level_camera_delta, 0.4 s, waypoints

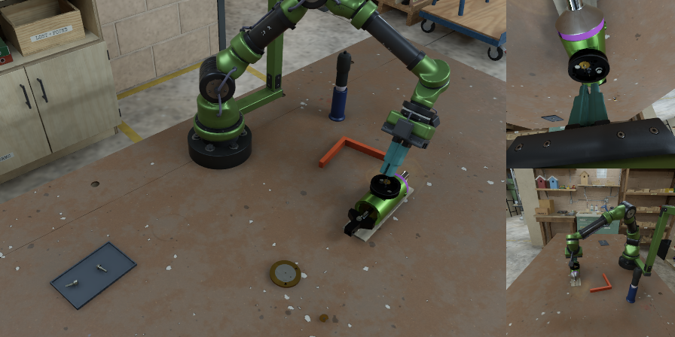R 300 746 859, -37 84 -40, 75 2 -66, 4. Camera 871, 0 65 76, 100 0 0

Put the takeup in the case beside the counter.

R441499380532460498530
